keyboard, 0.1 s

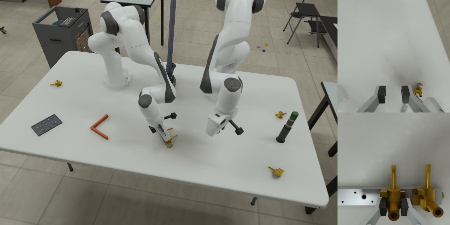R -17 1033 857, 28 95 14, 45 0 -89, 21. L 266 885 748, 0 100 0, -72 0 -70, 26. Camera 1075, 1 72 70, 100 -2 0

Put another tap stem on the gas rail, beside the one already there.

R> f2 x21
